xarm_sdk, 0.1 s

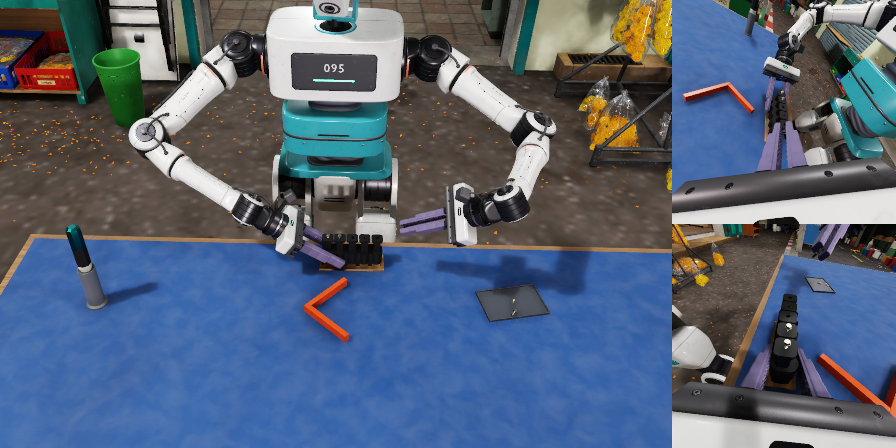R 374 25 27, -2 84 -55, 100 2 0, 41. L 414 181 160, -33 -77 -55, -83 -4 55, 8. Base. Camera 1529 54 1082, -77 -2 -64, -4 100 1
right.set_servo_cartesian([374.3, 25.2, 27.2, -179.9, -56.8, 91.3])
right.set_gripper_position(271)
left.set_servo_cartesian([414.3, 181.2, 159.9, 134.8, -39.0, -55.1])
left.set_gripper_position(55)
base.move(0.0, 0.0, 0.0)

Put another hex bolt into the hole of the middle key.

right.set_servo_cartesian([374.3, 25.2, 27.3, -180.0, -56.9, 91.3])
right.set_gripper_position(4)
left.set_servo_cartesian([396.8, 133.1, 150.9, 138.4, -58.7, -66.9])
left.set_gripper_position(2)
